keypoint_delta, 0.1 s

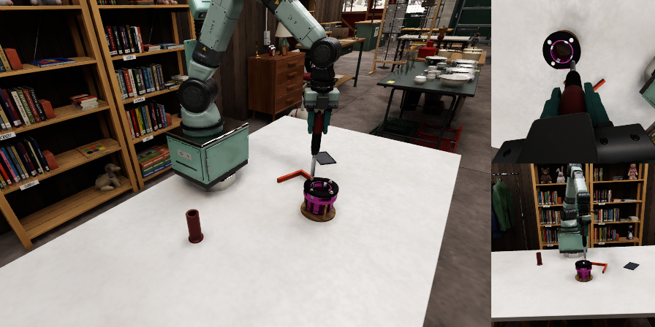R 216 328 780, 0 100 -1, -99 1 12, 35. Camera 628, -1 50 87, 100 3 0

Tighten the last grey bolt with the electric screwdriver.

R500501501466500504535500496
